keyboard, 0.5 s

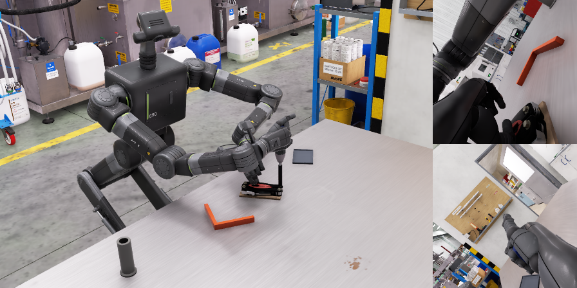R 172 731 1650, 11 -5 99, 99 -11 -12, 0, tips 55 100 78, 21 40 76, 5 37 74, -11 35 73, -29 51 80. L 85 927 1573, 35 78 -52, 22 48 85, 11, tips 17 -26 106, 18 -62 108, 7 -43 74, -10 -40 66, -21 -39 59. Base. Camera 973, -2 44 90, 100 5 0

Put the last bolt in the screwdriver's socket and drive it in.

R> a1 r18 L> z4
